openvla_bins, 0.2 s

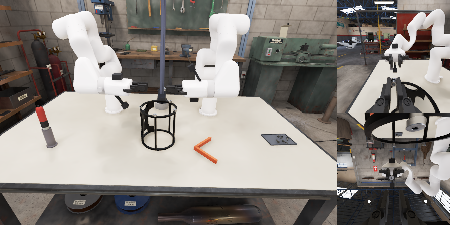R -117 -111 750, 100 2 1, 0 -47 88, 21. L 12 -100 746, -100 0 2, 1 -46 89, 10. Camera 559, 3 -88 -46

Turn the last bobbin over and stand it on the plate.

128 128 128 128 128 128 60 111 122 129 129 124 132 0
